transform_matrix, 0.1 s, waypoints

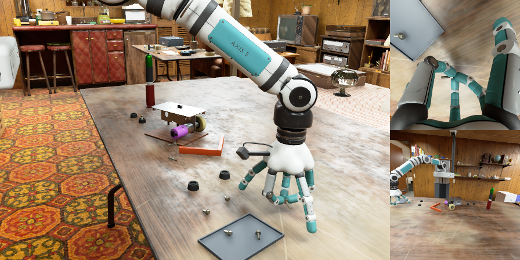R 677 -336 24, -1 -1 -100, 98 19 -1, 4, tips 0 -10 132, 99 -32 139, 5 5 131, -8 10 132, -100 -32 139. Base. Camera 230 -858 437, 38 86 -35, 92 -40 0
matrix: -0.192 0.981 -0.012 0.677 0.981 0.192 -0.007 -0.336 -0.004 -0.013 -1.000 0.024; gripper: 0.004; thumb: 0.000 -0.010 0.132; index: 0.099 -0.032 0.139; middle: 0.005 0.005 0.131; ring: -0.008 0.010 0.132; little: -0.100 -0.032 0.139
base: 0.000 0.000 0.000

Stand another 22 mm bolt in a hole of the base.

matrix: -0.396 0.914 -0.083 0.672 0.918 0.391 -0.073 -0.308 -0.034 -0.106 -0.994 0.057; gripper: 0.003; thumb: 0.000 -0.010 0.131; index: 0.100 -0.032 0.139; middle: 0.004 0.005 0.131; ring: -0.006 0.009 0.131; little: -0.099 -0.032 0.139
